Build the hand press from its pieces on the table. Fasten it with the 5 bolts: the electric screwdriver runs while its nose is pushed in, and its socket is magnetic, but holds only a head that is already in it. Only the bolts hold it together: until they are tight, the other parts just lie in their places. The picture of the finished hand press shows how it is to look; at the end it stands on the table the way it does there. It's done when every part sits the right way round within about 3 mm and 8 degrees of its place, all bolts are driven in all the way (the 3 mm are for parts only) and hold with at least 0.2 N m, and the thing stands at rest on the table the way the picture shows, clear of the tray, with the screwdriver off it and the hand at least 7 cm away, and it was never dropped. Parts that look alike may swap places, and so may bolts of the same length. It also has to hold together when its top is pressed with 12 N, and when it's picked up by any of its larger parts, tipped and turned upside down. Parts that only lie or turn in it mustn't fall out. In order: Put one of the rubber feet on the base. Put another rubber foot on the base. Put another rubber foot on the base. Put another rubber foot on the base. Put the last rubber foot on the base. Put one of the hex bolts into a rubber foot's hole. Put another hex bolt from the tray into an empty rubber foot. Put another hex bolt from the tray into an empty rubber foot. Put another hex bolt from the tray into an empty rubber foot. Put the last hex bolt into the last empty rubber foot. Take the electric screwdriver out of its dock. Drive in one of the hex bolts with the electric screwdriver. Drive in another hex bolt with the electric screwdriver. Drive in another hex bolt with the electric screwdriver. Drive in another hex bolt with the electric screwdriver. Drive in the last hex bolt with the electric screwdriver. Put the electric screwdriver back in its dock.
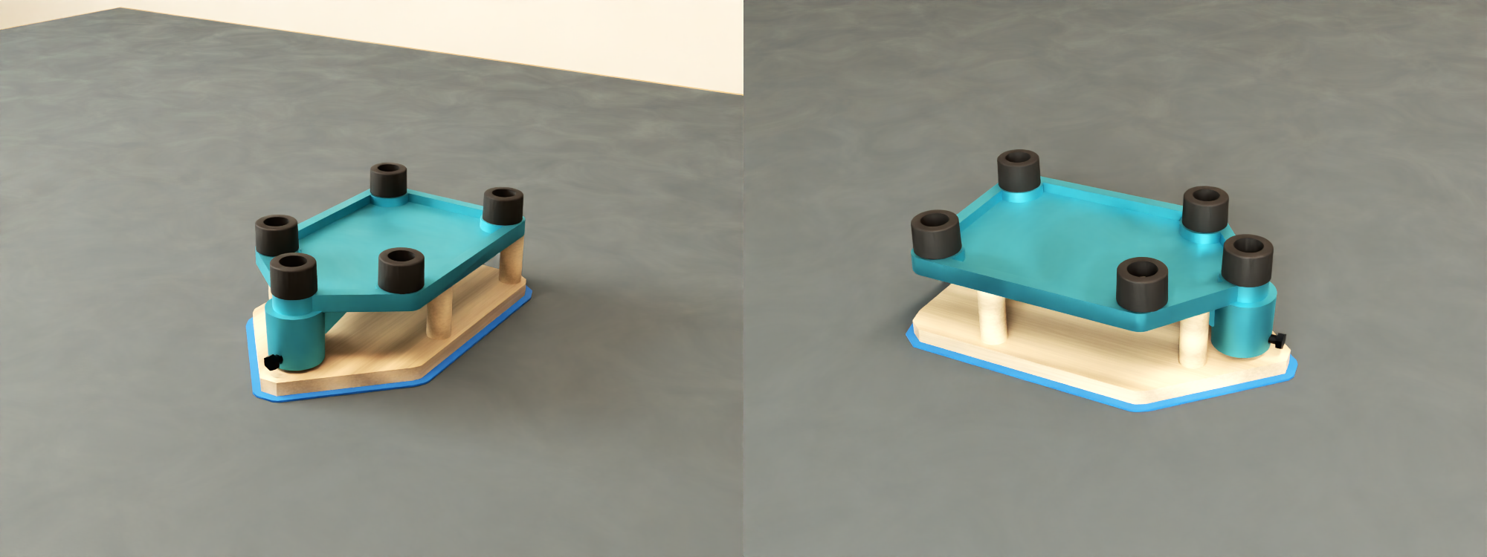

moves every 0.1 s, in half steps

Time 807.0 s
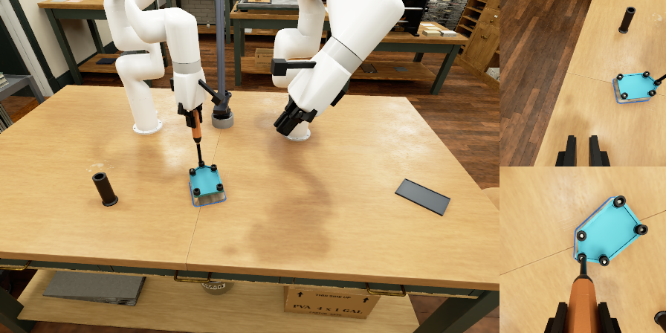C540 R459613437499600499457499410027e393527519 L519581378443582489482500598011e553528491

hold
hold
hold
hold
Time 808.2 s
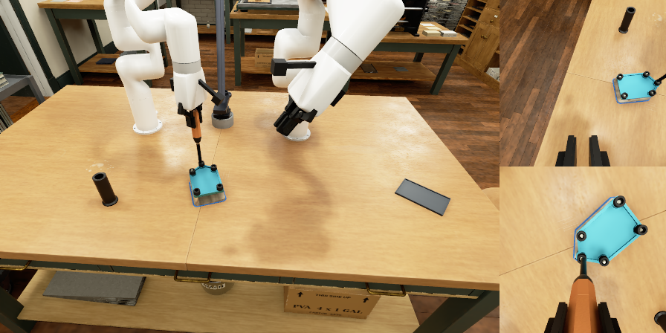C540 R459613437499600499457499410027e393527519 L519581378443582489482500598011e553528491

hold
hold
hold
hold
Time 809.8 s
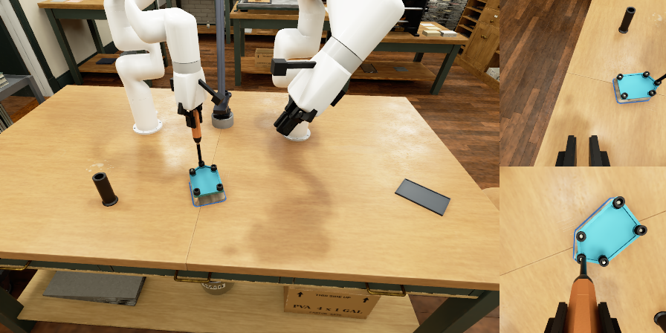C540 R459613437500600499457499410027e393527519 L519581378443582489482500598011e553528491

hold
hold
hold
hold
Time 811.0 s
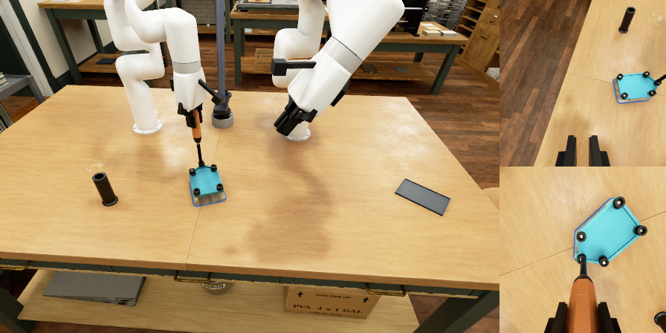C540 R459613437500600499457499410027e393527519 L519581378443582489482500598011e553528491

hold
hold
hold
hold
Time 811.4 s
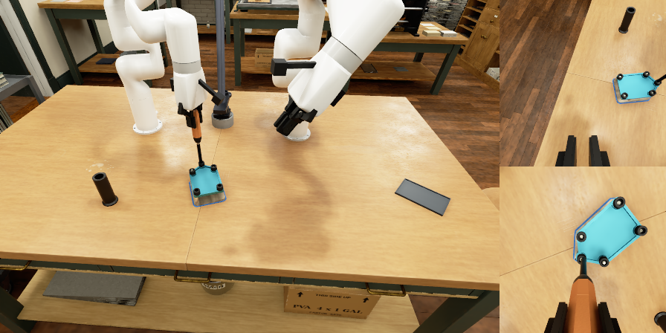C540 R459613437500600499457499410027e393527519 L519581378443582489482500598011e553528491

hold
hold
hold
hold
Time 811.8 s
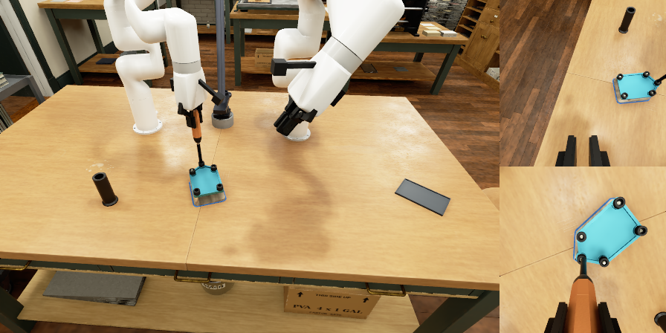C540 R459613437500600499457499410027e393527519 L519581378443582489482500598011e553528491

hold
hold
hold
hold
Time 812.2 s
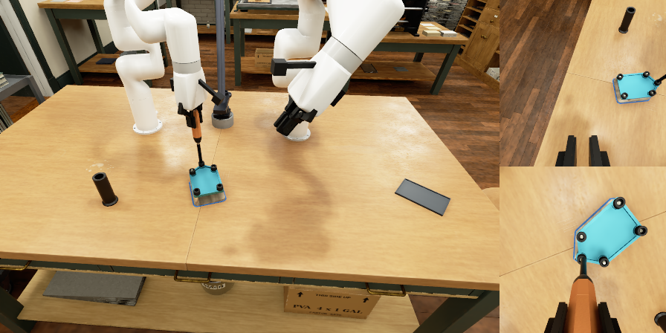C540 R459613437500600499457499410027e393527519 L519581378443582489482500598011e553528491

hold
hold
hold
hold
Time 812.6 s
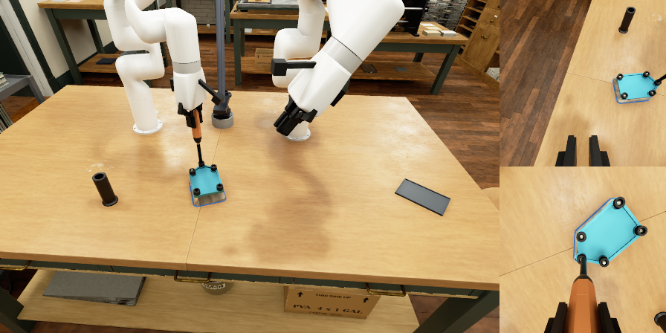C540 R459613437500600499457499410027e393527519 L519581378443582489482500598011e553528491

hold
hold
hold
hold
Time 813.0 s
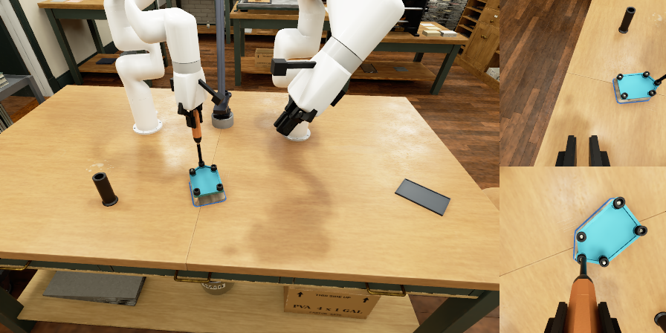C540 R459613437500600499457499410027e393527519 L519581378443582489482500598011e553528491

hold
hold
hold
hold
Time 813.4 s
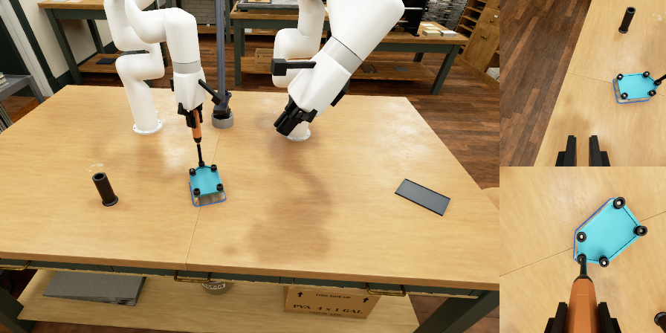C540 R459613437500600499457499410027e393527519 L519581378443582489482500598011e553528491

hold
hold
hold
hold
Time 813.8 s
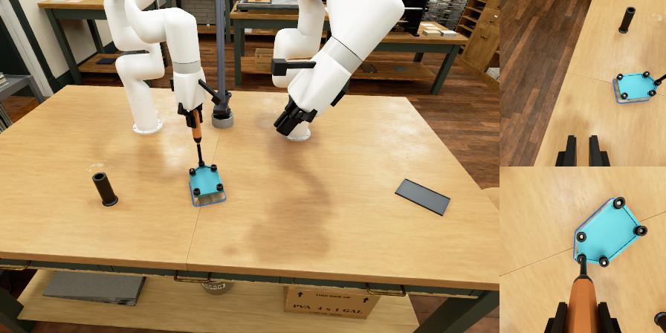C540 R459613437500600499457499410027e393527519 L519581378443582489482500598011e553528491

hold
hold
hold
hold
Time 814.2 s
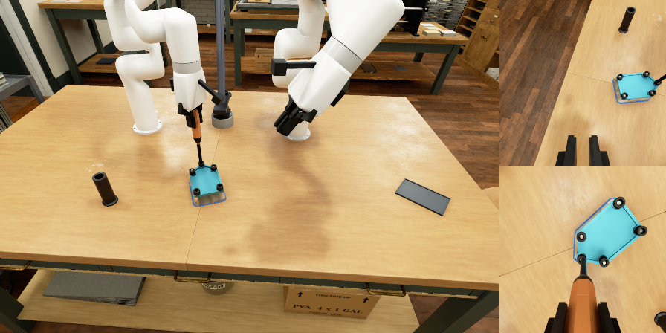C540 R459613437500600499457499410027e393527519 L519581378443582489482500598011e553528491

hold
hold
hold
hold
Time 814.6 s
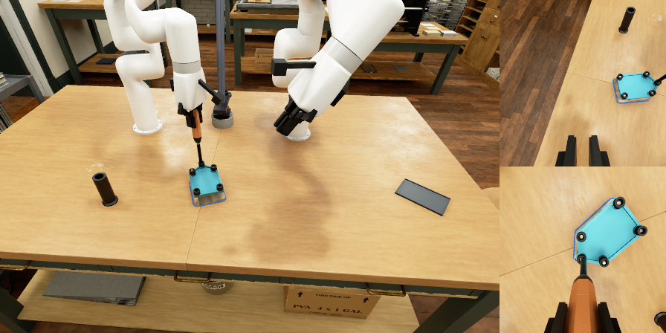C540 R459613437500600499457499410027e393527519 L519581378443582489482500598011e553528491

hold
R497512504
R497510504
R497504504
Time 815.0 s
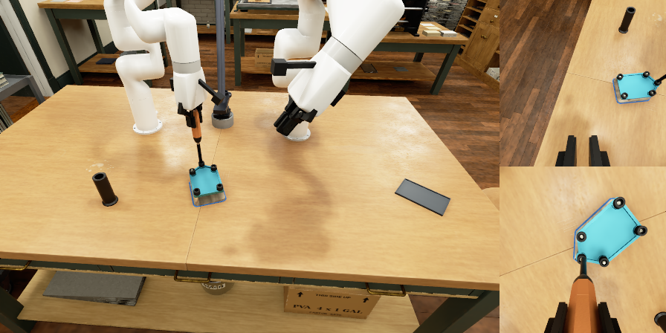C540 R459613437500600499457499410027e393527519 L519581378443582489482500598011e553528491

R497496504
R495490505
R493484505
R489478504
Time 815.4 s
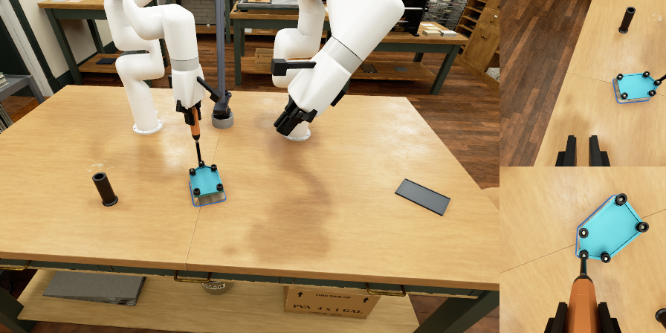C540 R458610438500600500457500410027e393527520 L519581378443582489482500598011e553528491

R489480504
R487490504
R489496504
hold
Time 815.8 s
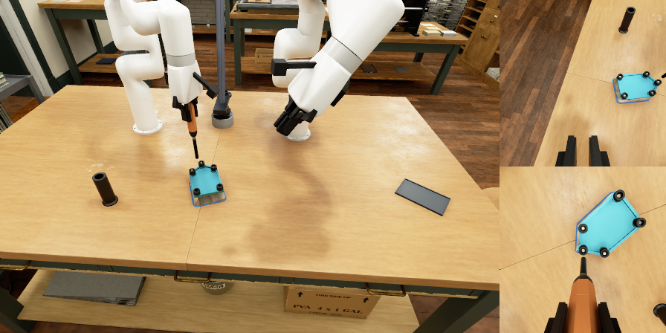C540 R455608439500600500457500410027e392527523 L519581378443582489482500598011e553528491

R498498502
hold
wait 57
R502500500
R504502499
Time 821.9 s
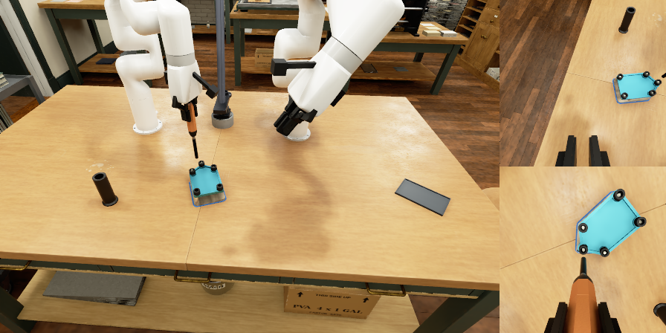C540 R455608439500600500457500410027e392527523 L519581378443582489482500598011e553528491

R508504497
R511502496
R511502496
R511502496
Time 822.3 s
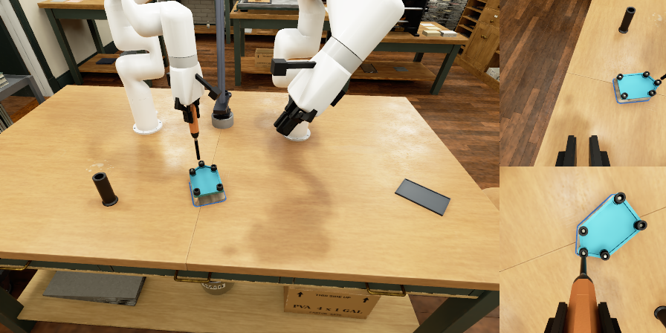C540 R457609438500600500457500410027e393527521 L519581378443582489482500598011e553528491

R508504497
R508504497
R507506497
R504506499
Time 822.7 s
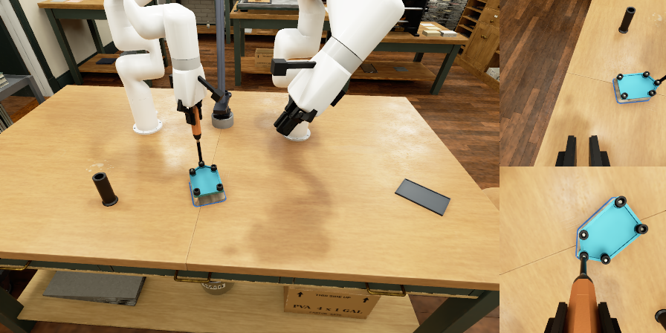C540 R459610438500600500457500410027e393527519 L519581378443582489482500598011e553528491

R500504498
R500504500
hold
R498502502
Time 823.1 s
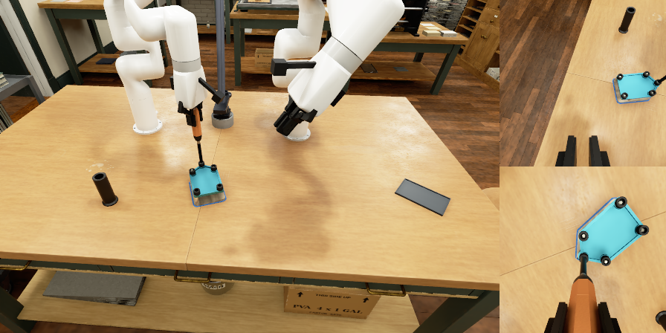C540 R459612437500600500457500410027e393527519 L519581378443582489482500598011e553528491

R500502500
R500504500
hold
R500498500
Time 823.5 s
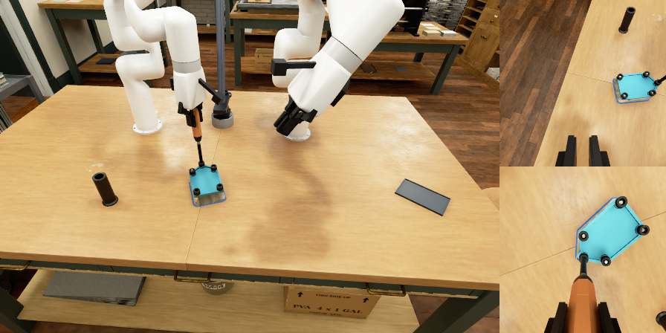C540 R459613437500600500457500410027e393527519 L519581378443582489482500598011e553528491

hold
hold
hold
hold
R500496500
